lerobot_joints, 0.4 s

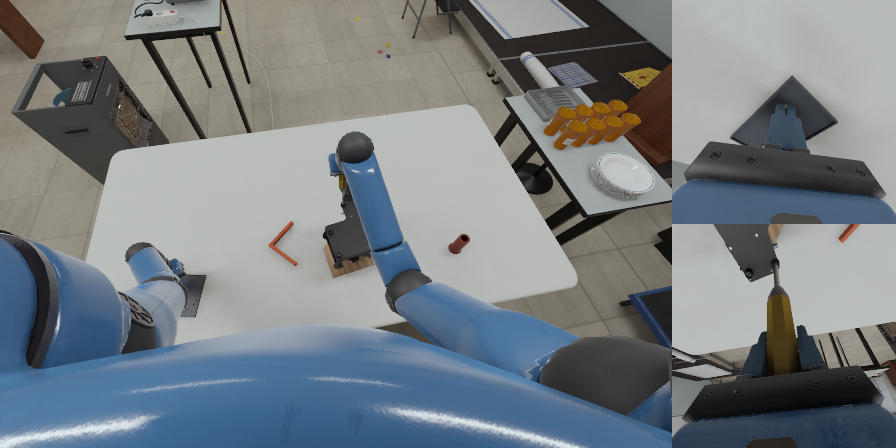R joints -27 24 95 -6 -91 11, 604 30 340, 46 12 -88, -26 97 0, 36. L joints 56 24 38 -3 -70 161, 301 571 18, -11 -7 -99, 59 -81 -1, 2. Torso joints 831. Base. Camera 92 6 977, 46 4 -89, 9 -100 0
{"right_j1.pos": -27.2, "right_j2.pos": 23.7, "right_j3.pos": 94.8, "right_j4.pos": -5.6, "right_j5.pos": -91.0, "right_j6.pos": 10.9, "right_grip.pos": 39, "left_j1.pos": 56.2, "left_j2.pos": 24.4, "left_j3.pos": 37.9, "left_j4.pos": -2.8, "left_j5.pos": -70.1, "left_j6.pos": 161.4, "left_grip.pos": 2, "t1.pos": 830.7, "forward.pos": 0.0, "left.pos": 0.0, "turn_left.pos": 0.0}

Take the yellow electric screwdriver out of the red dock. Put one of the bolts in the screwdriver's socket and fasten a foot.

{"right_j1.pos": -27.2, "right_j2.pos": 23.6, "right_j3.pos": 94.0, "right_j4.pos": -5.6, "right_j5.pos": -90.5, "right_j6.pos": 11.0, "right_grip.pos": 28, "left_j1.pos": 56.1, "left_j2.pos": 18.1, "left_j3.pos": 52.9, "left_j4.pos": 0.5, "left_j5.pos": -78.0, "left_j6.pos": 157.0, "left_grip.pos": 0, "t1.pos": 830.3, "forward.pos": 0.0, "left.pos": 0.0, "turn_left.pos": 0.0}
